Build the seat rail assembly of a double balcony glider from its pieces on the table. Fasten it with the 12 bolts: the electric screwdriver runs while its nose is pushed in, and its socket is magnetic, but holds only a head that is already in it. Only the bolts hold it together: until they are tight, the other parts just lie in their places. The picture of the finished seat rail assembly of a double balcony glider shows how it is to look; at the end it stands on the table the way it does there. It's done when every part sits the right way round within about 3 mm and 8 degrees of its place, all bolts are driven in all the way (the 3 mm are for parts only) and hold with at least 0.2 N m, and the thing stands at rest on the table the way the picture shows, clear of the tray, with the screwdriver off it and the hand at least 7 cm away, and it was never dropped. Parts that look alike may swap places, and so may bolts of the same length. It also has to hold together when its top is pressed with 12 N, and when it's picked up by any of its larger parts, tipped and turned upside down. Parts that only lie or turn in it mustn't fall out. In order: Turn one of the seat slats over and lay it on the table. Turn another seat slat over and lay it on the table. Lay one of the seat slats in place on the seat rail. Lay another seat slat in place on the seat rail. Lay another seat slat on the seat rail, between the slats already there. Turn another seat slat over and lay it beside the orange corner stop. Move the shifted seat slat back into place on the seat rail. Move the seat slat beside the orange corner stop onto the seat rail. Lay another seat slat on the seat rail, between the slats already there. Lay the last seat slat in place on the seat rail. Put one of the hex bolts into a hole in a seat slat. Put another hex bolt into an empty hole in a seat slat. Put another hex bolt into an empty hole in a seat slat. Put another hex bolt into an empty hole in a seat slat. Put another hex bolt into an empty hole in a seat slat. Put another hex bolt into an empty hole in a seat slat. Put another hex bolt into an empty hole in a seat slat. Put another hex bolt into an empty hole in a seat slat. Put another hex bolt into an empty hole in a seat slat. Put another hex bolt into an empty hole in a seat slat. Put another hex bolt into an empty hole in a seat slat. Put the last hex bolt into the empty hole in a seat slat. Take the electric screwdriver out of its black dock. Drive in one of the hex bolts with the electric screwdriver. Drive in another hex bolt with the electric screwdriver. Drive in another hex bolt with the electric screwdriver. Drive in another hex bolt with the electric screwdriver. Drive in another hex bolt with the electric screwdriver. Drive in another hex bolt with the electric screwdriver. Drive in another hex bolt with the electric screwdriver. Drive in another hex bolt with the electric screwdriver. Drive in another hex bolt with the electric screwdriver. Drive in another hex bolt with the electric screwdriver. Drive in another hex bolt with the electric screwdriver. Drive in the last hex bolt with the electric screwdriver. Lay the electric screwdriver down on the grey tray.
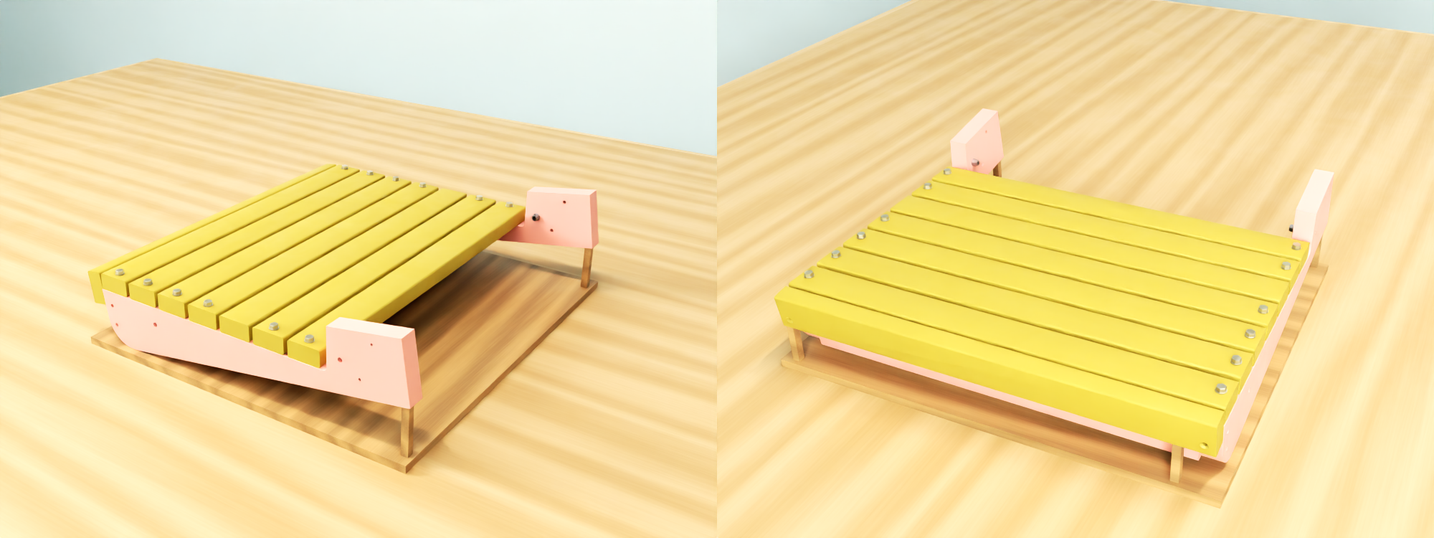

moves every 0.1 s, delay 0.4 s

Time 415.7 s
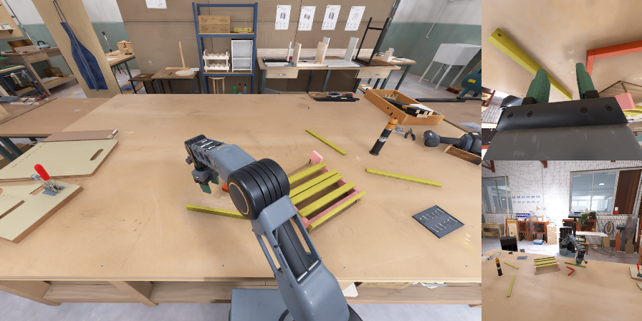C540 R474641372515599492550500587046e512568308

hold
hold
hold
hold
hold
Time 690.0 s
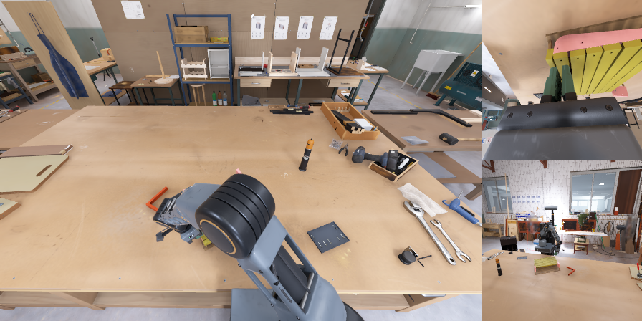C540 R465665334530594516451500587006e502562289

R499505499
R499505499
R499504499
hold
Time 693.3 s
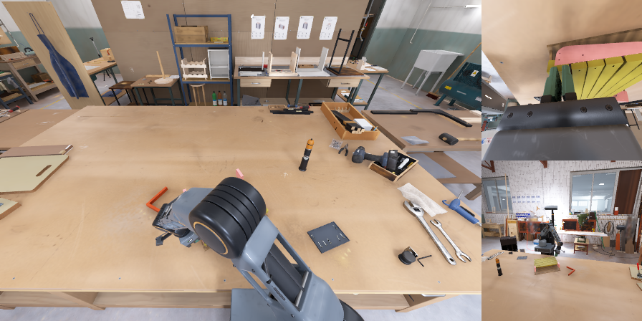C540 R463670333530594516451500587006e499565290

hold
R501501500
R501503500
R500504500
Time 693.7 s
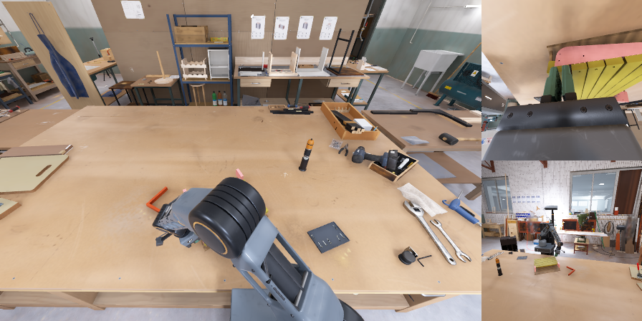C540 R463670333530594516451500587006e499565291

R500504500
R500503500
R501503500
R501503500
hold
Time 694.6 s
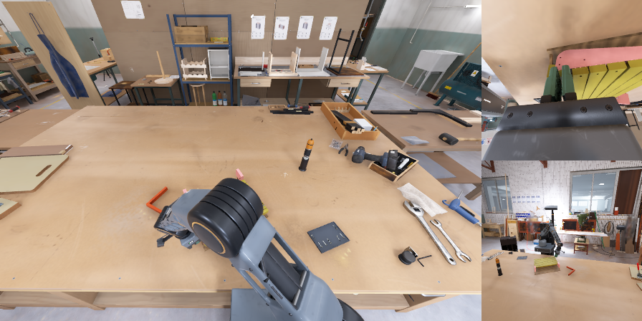C540 R463673333530594516451500587006e498566291

hold
hold
hold
hold
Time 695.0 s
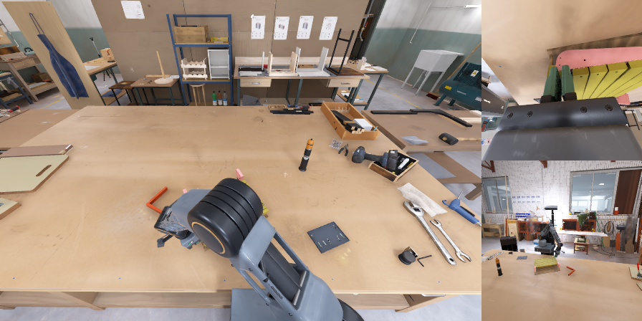C540 R464673333530594516451500587006e498566291

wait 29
R500500500500500500514
R500500500500500500505
hold
hold
R500499500
R500496499
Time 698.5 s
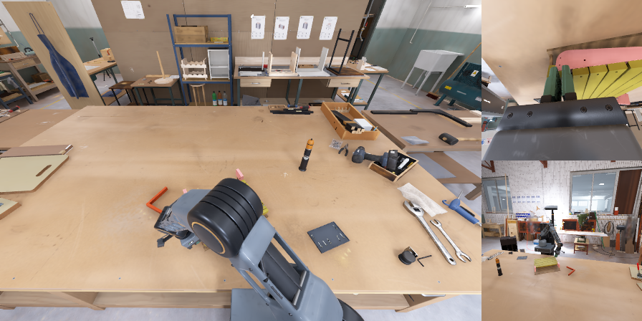C540 R464673333530594516451500587006e498566291

R502491499500500500506
R508483500499499499500
R515476502497498497500
R527473502494495494500
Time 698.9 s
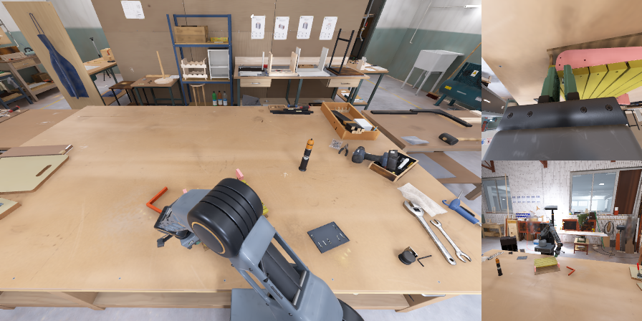C540 R463672333530594516451500587011e498566291

R538474501491492491500
R546479501489490490500
R550485502486489490500
R553490503484489490500
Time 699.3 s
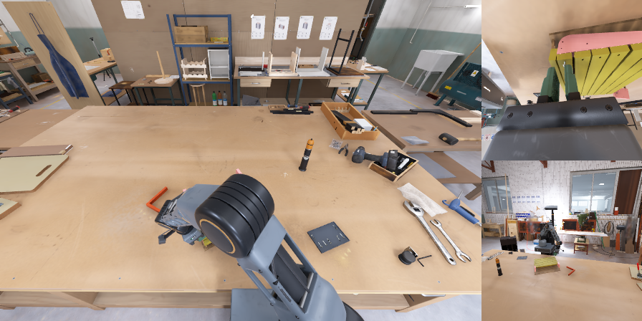C540 R468664333533593514449505586017e502562290

R553494504483489491500
R553497503481490492500
R553500502480490494500
R552503502480491496500
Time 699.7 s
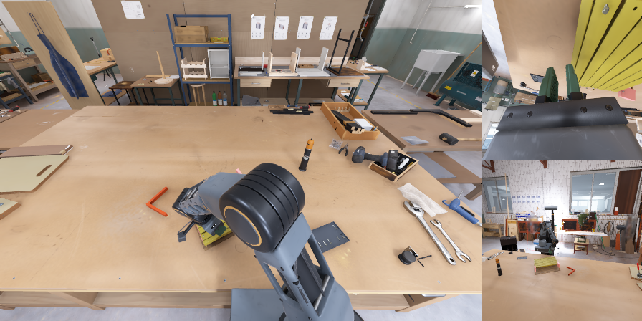C540 R491656334546589502438530572017e514555290

R552505501480491497500
R551506502479492498500
R551506502479493500500
R550506503479493502500
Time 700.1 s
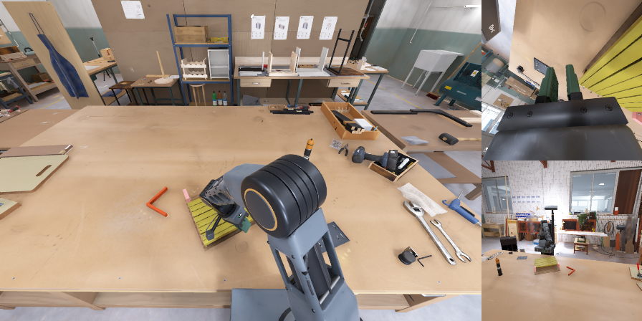C540 R514655335554583484432554550017e521554294

R549508503479494503500
R548509503479494505500
R548511502480495506500
R549512502480496508500
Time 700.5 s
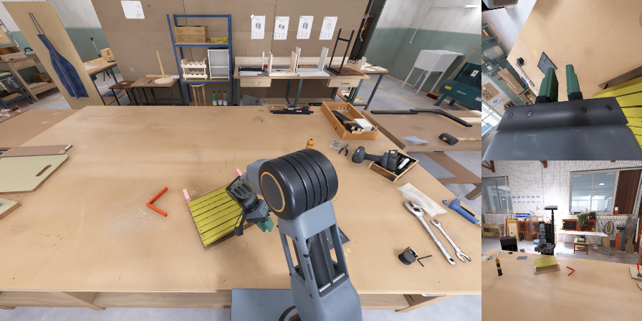C540 R536658336556575465427565523017e528556302

R549513503480496509500
R549514503480496511500
R548515502480497512500
R547515501481498513500
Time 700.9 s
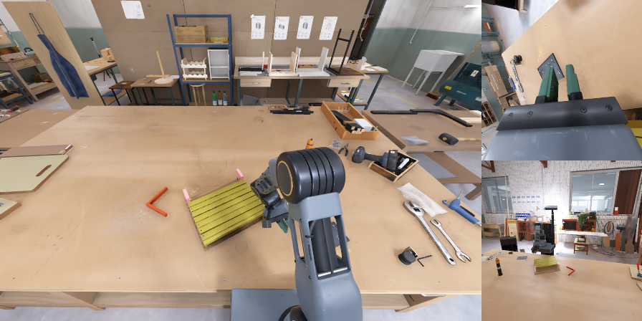C540 R557662337552567447420560498017e538562311

R547515501481499515500
R548515502482499517500
R547516503483500517500
R546517503485500516500
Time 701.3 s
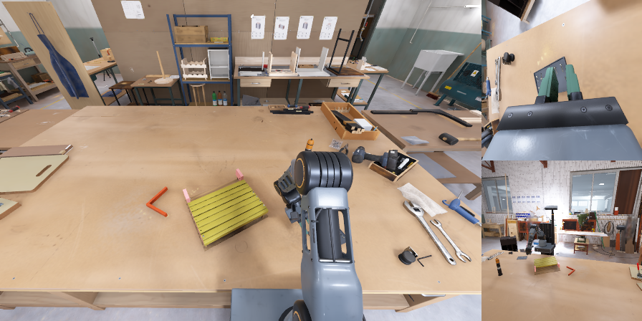C540 R577668337543558430411541480017e551572321

R544518503488500514500
R536517502493500509500
R525516501497500505500
R513512501
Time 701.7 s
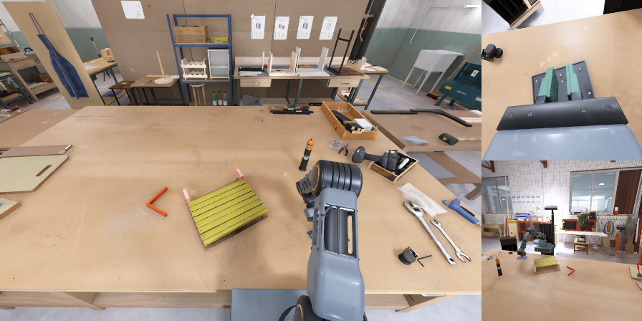C540 R598674338529547417404511473017e566587327

R505508501
hold
hold
hold
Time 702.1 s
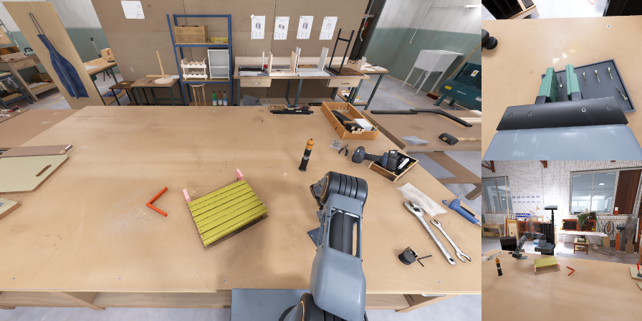C540 R609681338524544413404500474017e574597328

hold
hold
hold
hold
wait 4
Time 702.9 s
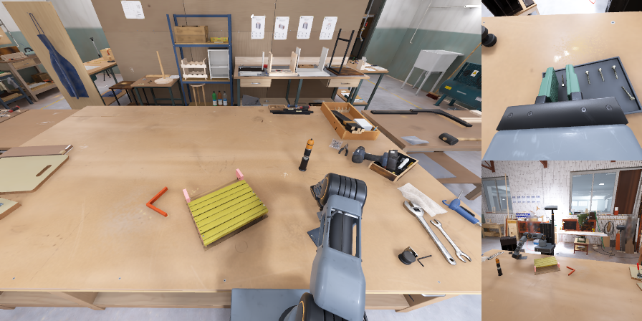C540 R609682339524544413404500473017e574598328

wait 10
R500500500500500500496
hold
R501500501
R501501501500499500500
R501502500
R500503500
R500504500
R500504500
R500503500
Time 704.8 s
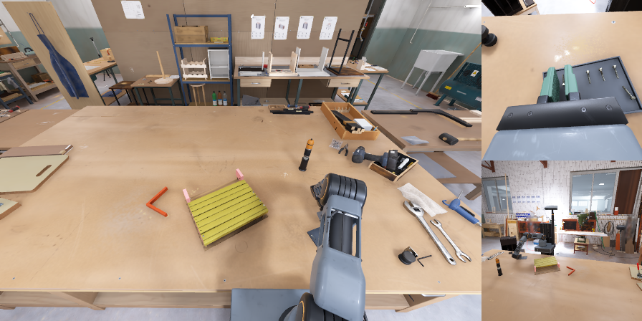C540 R609682339525544414404500473013e574598329

hold
hold
hold
hold
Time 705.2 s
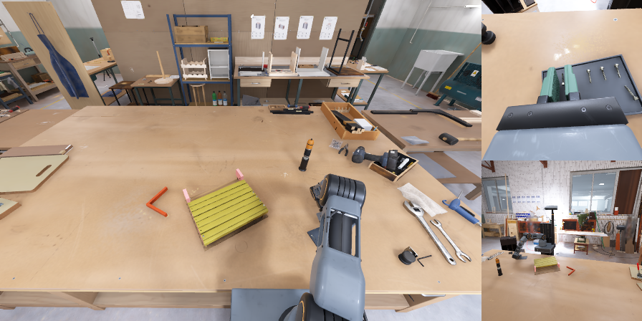C540 R609683339525544414404500472013e574599329

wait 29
R500501500500500500487
hold
hold
hold
hold
hold
R500500500
R500497500
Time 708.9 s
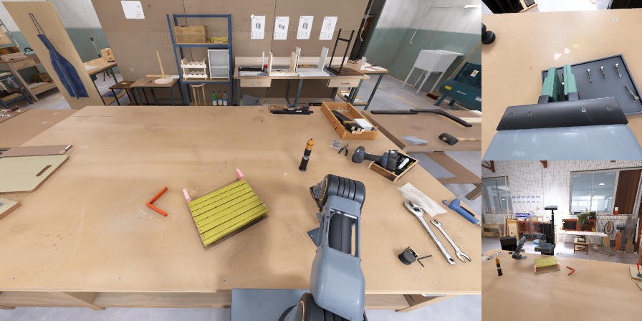C540 R609683339525543414404500472006e574599329

R499493500
R497487502500499501500
R492483505501498504500
R482483512503497509500
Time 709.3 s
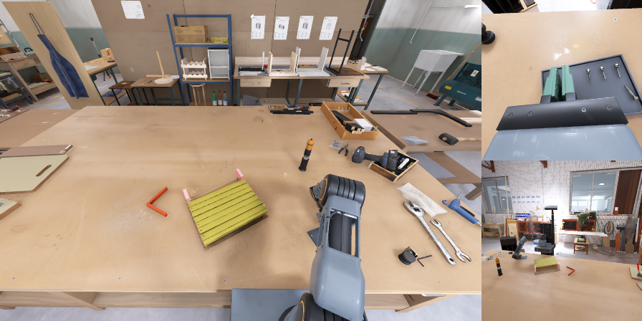C540 R609683339525544414404500472006e574599329

R473485519505494515500
R465486524506491520500
R461486526507490523500
R459487528509488524500
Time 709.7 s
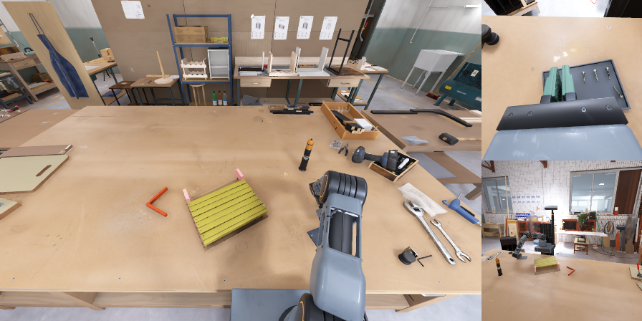C540 R607678341525546415405497470006e573595328

R459489529509487524500
R459491529509486523500
R458492529510485523500
R457491530511483523500
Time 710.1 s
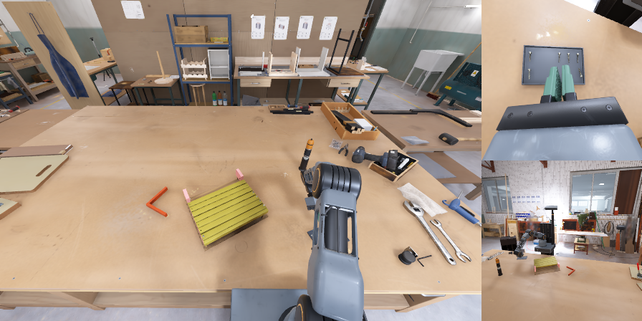C540 R589671353519563425417469453006e563585327

R456491531511482523500
R455491532511481523500
R454492532512480523500
R454493532513480521500
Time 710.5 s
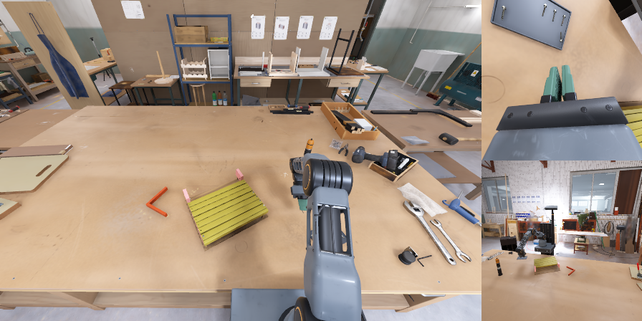C540 R570667366511578439445454431006e555580326

R455493531513480520500
R456494530513480520500
R457495529513480519500
R457496529514480518500
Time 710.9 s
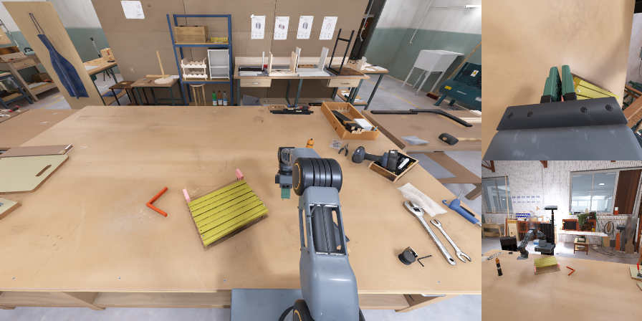C540 R553664378500588453479454414006e550580326

R458496528514480517500
R460499527513481515500
R463503525511484513500
R471508519508490509500
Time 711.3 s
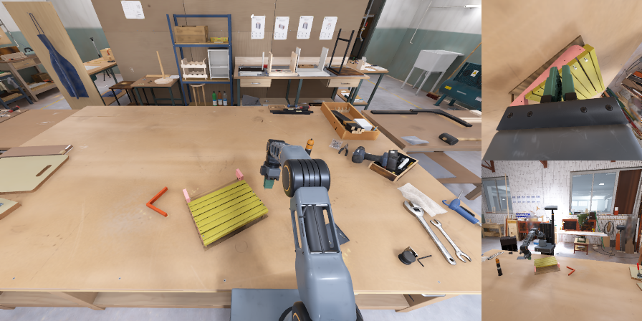C540 R534661391486594468518471406006e544581327

R481510513505495505500
R491510507502498502500
R497509502
R500505500
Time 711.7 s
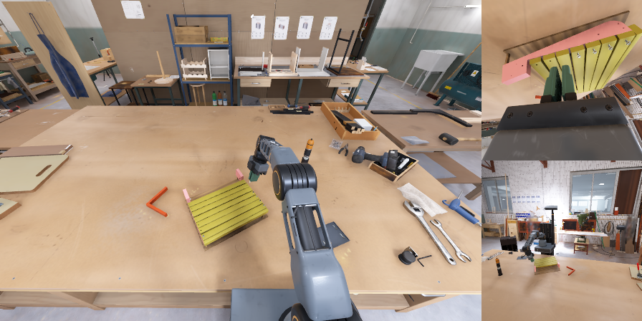C540 R516661403473594480547495412006e538590331

hold
hold
hold
hold
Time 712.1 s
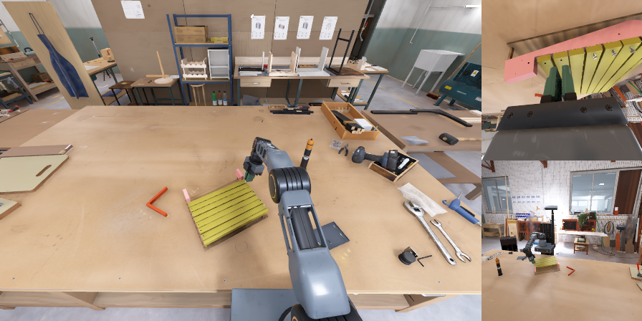C540 R513665404471594481549498413006e537593333

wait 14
R501502501
R502504501
R503505501
R503505501
R503505501
R502505501
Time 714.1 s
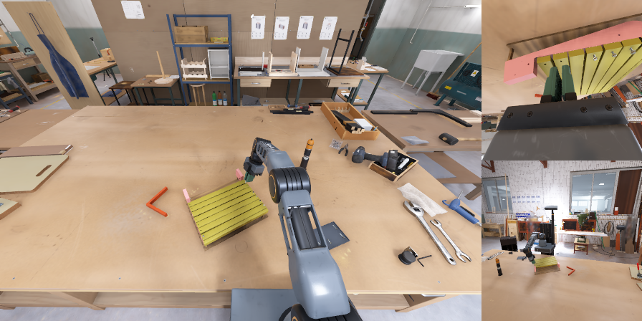C540 R514665405471594481549497413006e537594333

R502504501
R502504501
R501504501
R500503500
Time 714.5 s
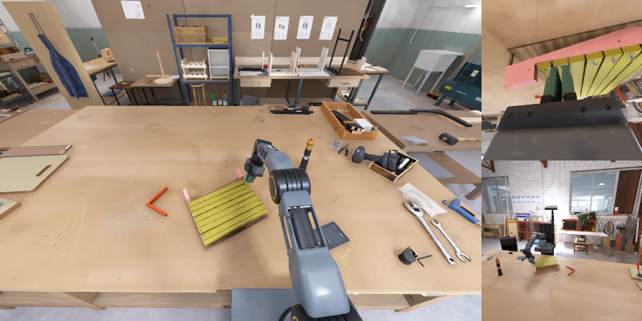C540 R515667405471594481549497413006e538595333

R500502500
hold
R500501500
R500501500
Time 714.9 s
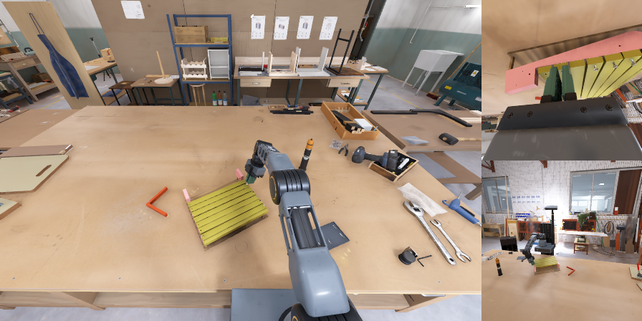C540 R515669405471594481549497413006e538597334

hold
R500501500
hold
R500501500
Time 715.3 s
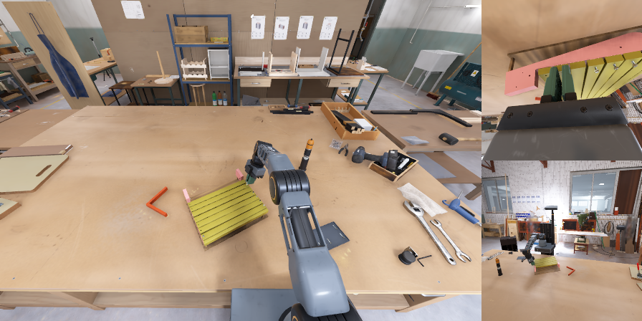C540 R515670405471594481549497413006e538597334

hold
R500501500
hold
R500501500
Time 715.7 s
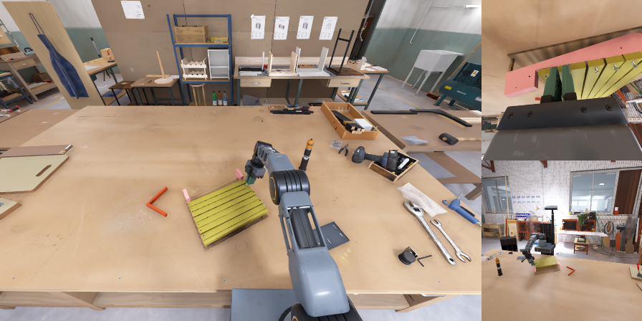C540 R515670405471594481548497413006e538597334

R500501500
R500501500
R500501500
R500502500
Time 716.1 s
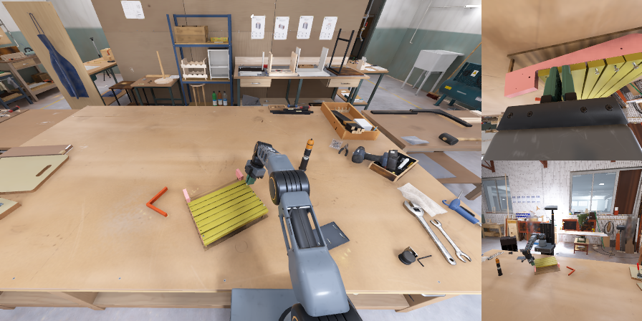C540 R515671405471594481549497413006e538598334

R500503500
R500503500
R500503500
R500503500
